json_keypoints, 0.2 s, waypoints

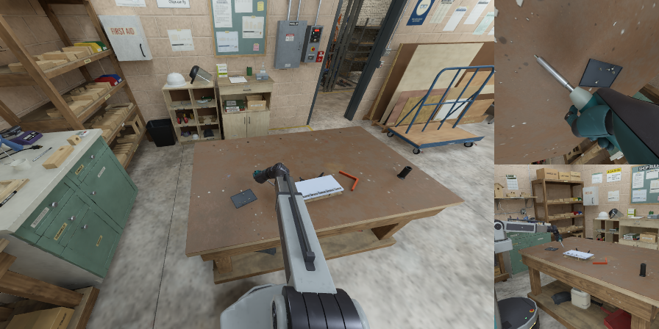R 760 -52 130, 95 11 -28, -29 56 -77, 0, tips 36 65 102, 19 32 73, 5 28 74, -8 26 68, -20 27 68. Base. Camera 37 156 872, 73 -13 -67, -18 -98 0
{"arm": {"points": [645.6, -64.8, 163.2, 762.9, -57.5, 137.4, 757.1, -46.3, 121.9], "thumb": [36.0, 65.4, 101.8], "index": [19.0, 31.5, 73.5], "middle": [5.4, 28.4, 73.8], "ring": [-8.3, 26.0, 68.3], "little": [-19.8, 27.5, 68.0]}, "base": [0.0, 0.0, 0.000]}

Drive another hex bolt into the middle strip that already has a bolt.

{"arm": {"points": [648.1, -110.8, 176.3, 765.2, -107.6, 148.7, 759.8, -94.6, 134.5], "thumb": [34.0, 68.2, 99.6], "index": [21.0, 29.5, 67.5], "middle": [5.3, 29.0, 74.4], "ring": [-7.8, 26.0, 60.3], "little": [-17.8, 27.5, 53.0]}, "base": [0.1, 0.3, 0.000]}
